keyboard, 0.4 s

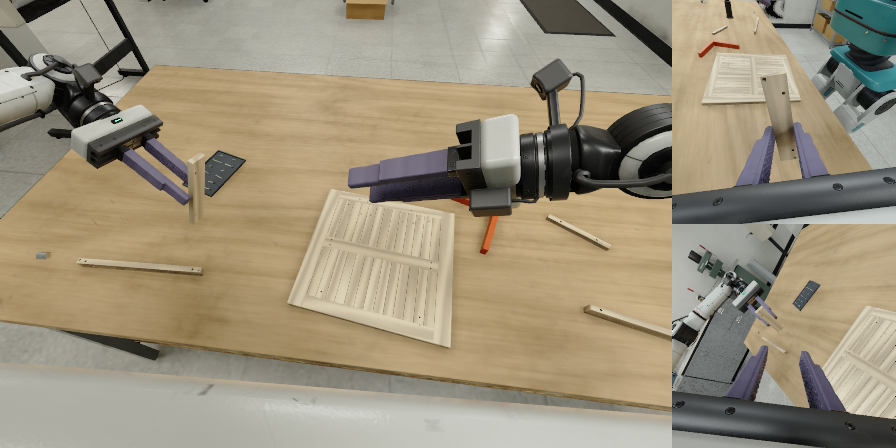R 44 271 251, -83 47 29, 54 80 27, 49. L -270 385 345, 71 58 -39, -32 -23 -92, 29. Base. Head 4 55. Camera 539, 0 82 57, 100 0 0

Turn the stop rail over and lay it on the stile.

R> a29 f3 w7 i2 j2 L> d79 r24 s33 k23 q3 l9 x29
